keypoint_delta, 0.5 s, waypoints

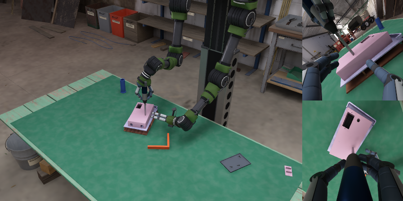R -55 1004 1568, 1 100 0, 95 -1 30, 26, tips 0 -22 145, 12 21 146, -12 21 146. L 16 1133 1537, -89 3 46, 36 67 65, 65, tips 0 41 145, 12 -41 147, -12 -40 146. Base. Camera 1231, -1 55 84, 100 1 0

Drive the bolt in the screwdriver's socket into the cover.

R500499500514500504486501495t500519493i500484494m500483493 L500500500502503503499497497t500500500i500500500m500500500 B500499500
